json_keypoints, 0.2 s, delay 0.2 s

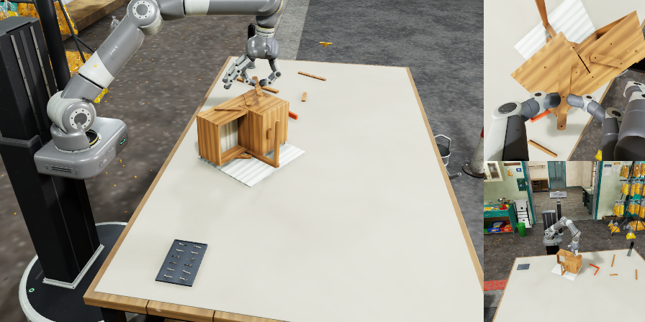R 595 317 240, -11 -7 -99, -93 -34 13, 9, tips 0 -18 158, 30 108 169, 0 14 160, -30 108 169. Base. Camera 883 -1075 855, -20 81 -55, 97 24 0
{"arm": {"points": [607.7, 326.0, 358.7, 608.1, 322.1, 237.9, 581.3, 312.3, 241.6], "thumb": [0.0, -18.4, 158.2], "index": [30.3, 107.8, 168.9], "middle": [0.0, 13.7, 160.4], "ring": [-30.3, 108.2, 169.0]}, "base": [0.0, 0.0, 0.000]}

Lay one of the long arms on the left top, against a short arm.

{"arm": {"points": [609.9, 325.6, 328.2, 604.9, 319.9, 208.0, 586.3, 313.1, 210.8], "thumb": [0.0, -15.6, 156.0], "index": [30.3, 108.5, 168.5], "middle": [0.0, 9.6, 158.3], "ring": [-30.3, 107.9, 169.2]}}
